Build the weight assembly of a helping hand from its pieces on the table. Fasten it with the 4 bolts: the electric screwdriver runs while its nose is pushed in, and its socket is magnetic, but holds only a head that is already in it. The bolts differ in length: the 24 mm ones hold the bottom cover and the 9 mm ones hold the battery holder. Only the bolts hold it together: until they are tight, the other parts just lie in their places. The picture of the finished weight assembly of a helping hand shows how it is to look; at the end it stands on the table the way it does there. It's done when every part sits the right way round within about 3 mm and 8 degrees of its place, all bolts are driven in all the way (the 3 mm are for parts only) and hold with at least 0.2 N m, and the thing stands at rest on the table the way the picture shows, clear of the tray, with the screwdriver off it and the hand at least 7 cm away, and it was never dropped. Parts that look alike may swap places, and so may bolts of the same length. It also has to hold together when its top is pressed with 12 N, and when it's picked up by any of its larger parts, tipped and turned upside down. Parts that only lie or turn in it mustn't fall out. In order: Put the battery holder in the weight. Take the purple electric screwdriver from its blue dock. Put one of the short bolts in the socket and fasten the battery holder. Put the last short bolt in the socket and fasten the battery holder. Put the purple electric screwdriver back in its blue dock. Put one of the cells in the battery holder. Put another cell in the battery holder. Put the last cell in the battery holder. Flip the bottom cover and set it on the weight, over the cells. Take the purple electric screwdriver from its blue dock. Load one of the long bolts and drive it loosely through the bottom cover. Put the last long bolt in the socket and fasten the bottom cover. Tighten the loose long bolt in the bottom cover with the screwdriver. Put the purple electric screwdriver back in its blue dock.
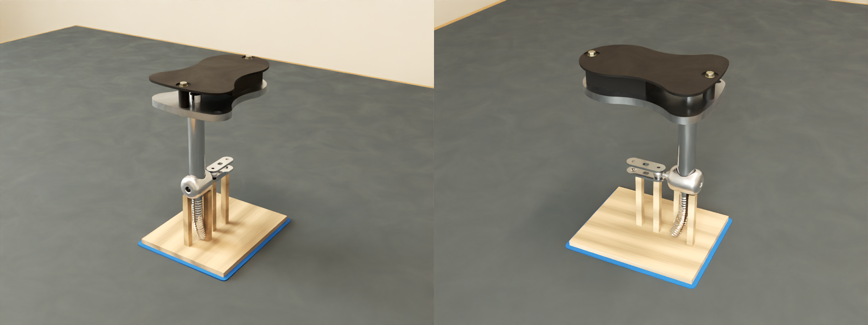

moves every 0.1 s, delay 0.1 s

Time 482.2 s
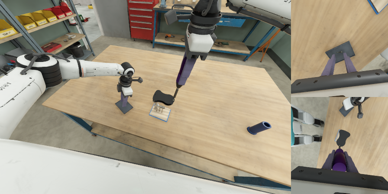C553 R540567324501600500520500598037e598516279 L464641344477597489541499409034e424546311 E510552

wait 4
L500500500500500500495
L500500500500502500500
L500500501499506499500
L500499502498513497500
L500499503497519495495
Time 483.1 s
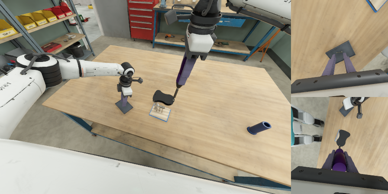C553 R540567324501600500520500598037e598516279 L464641345478597489534497406029e424546311 E510552

L500499503497526493495
L500499504497531492495
L500499505497534492495
L500499506497535493495
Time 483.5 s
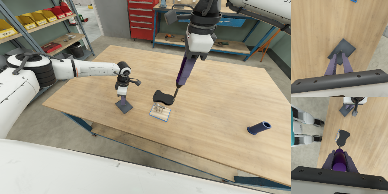C553 R540567324501600500520500598037e598516279 L464641346484598493493491401019e420545310 E510552

L499498506498535493495
L500498505498535493495
L500499505499535493495
L500500505500535494500
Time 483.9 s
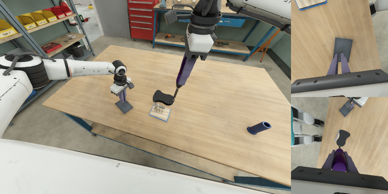C553 R540567324501600500520500598037e598516279 L464640349492600496442492419009e415545308 E510552

L499499504501531495500e492496497
L500499503501526496500
L500499503501519497500
L500500501500512498500
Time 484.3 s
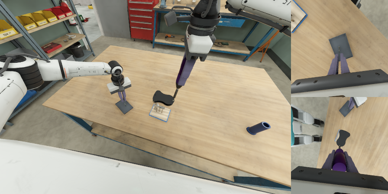C553 R540568324501600500520500598037e598516280 L464640351498600500412498452009e411544307 E510552

hold
L500500500500501500500
hold
hold
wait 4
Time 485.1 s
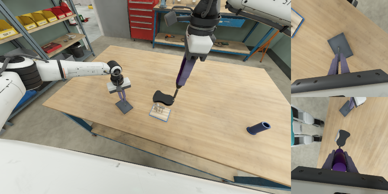C553 R540568324501600500520500598037e598516279 L464640351499600500409499459009e410545306 E510552

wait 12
L501501498
L502503496
L503505492
L504506490
L504507491
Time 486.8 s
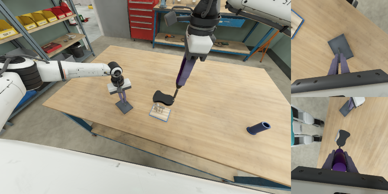C553 R540568324501600500520500598037e598516279 L465642349499600500409499459009e410545306 E510552

L503507493
L502507496
L501506499
L500505500
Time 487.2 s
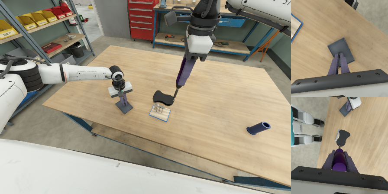C553 R540568324501600500520500598037e598516280 L466645346499600500409499459009e410547306 E510552

L500503500
hold
L499501500
hold
hold
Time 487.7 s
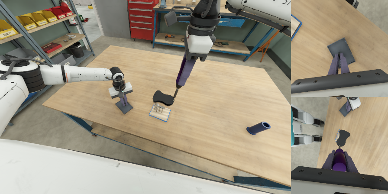C553 R540568324501600500520500598037e598516280 L466646347499600500409499459009e411547306 E510552

L499501500500500500491
hold
hold
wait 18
R498498498 L501500499
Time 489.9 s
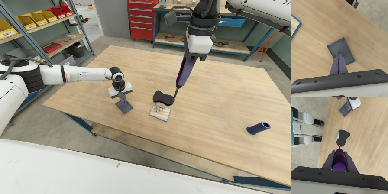C553 R540568324501600500520500598037e598516280 L466646347499600500409499459002e411547306 E510552

R496496495 L501499499
R492494489 L503495498500498498500
R488493483 L506490495499496494500
R483495476 L512486489497494489500
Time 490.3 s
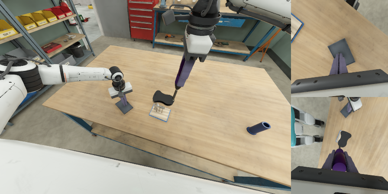C553 R537567321501600500520500598037e598515279 L467644346501600499410501457002e410547306 E510552

R479497470 L519483483495490485500
R478504468 L527483476493487480500
R478512468 L534483471491485475500
R480521471e493503504 L537484468488484473500
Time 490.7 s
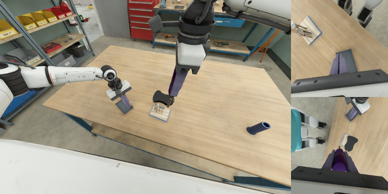C553 R528568308501600501520499598037e597514280 L477637337527596494421519442002e401547301 E510552

R483528476499500500500 L539484466486484472500
R486528481 L540486465485485472500
R489525486 L539488465483486473500
R493518491 L538489465481487473500e492526481
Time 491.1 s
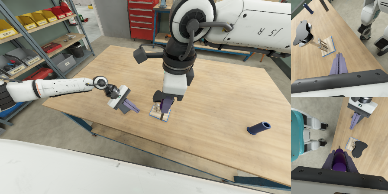C553 R521579298501600500520500598037e594517282 L494631322565575486448530420002e392553292 E510552

R497512495 L537490466480488473500
R498506497 L535490467479490474500
L533490467479492474500
L529490471481494477500
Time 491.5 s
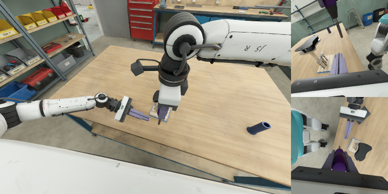C553 R519585296501600500520500598037e593520283 L510626306590538481472518406002e390567283 E510552

L524491476484496480500
L518493483488497485500
L512495488492498491500
L506497493495500495500
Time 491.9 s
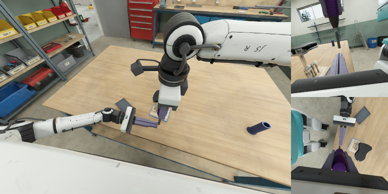C553 R519585296501600500520500598037e593520283 L519623297598508481481502402002e395583274 E510552

L502499497
hold
hold
hold
hold
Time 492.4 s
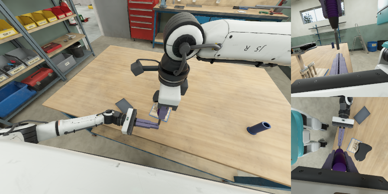C553 R519585296501600500520500598037e593520283 L520622296598505481481500402002e396585273 E510552

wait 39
R500501500
R500503500
R500504500
R500504500
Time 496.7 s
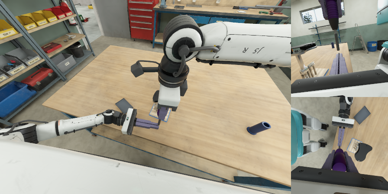C553 R519586296501600500520500598037e593520283 L520622296598505481481500402002e396585273 E510552

R500505500 L500499500
R500505500
R500504500
R500504500
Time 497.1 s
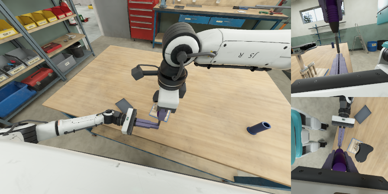C553 R520588296501600500520500598037e593522284 L520622296598505481481500402002e396585273 E510552

R500506500
R500506500
hold
R500503500
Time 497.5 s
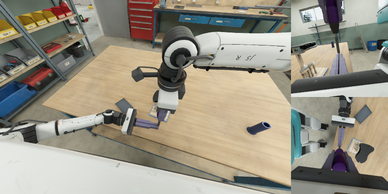C553 R520590296501600500520500598037e593522284 L520623296598506481481500402002e396585273 E510552

R500503500
hold
hold
R500502499
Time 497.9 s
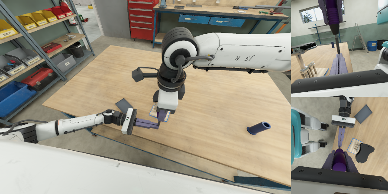C553 R519590296501600499519501598037e593523284 L520622296598506481481500402002e396585273 E510552

hold
R500501499
hold
R500500499
